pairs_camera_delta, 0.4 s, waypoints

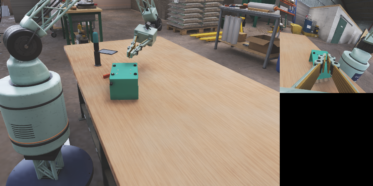R -47 -212 1162, -39 64 -66, -92 -33 22, 5. Base. Camera 538, 0 -89 -46

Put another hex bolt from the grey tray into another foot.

position x=+29 y=+42 z=-83 rotation rx=-14.8 ry=+12.9 rz=+2.2 grip=+1
